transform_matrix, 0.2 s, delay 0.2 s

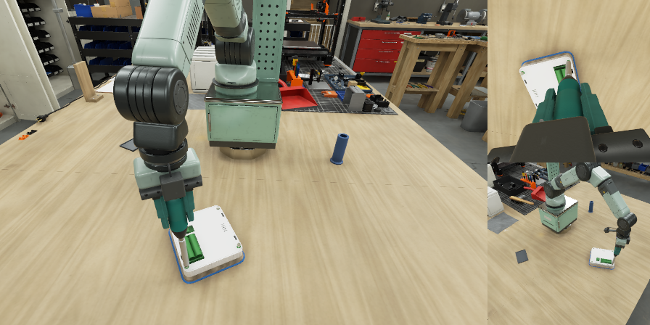R 570 -101 194, 0 1 -100, 42 -91 -1, 34. Camera 887 24 534, -82 -2 -57, -4 100 2
matrix: 0.908 0.419 -0.003 0.570 0.419 -0.908 0.006 -0.101 0.000 -0.007 -1.000 0.194; gripper: 0.034

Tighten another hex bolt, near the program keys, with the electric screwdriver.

matrix: 0.908 0.419 -0.003 0.570 0.419 -0.908 0.004 -0.101 -0.001 -0.005 -1.000 0.185; gripper: 0.000
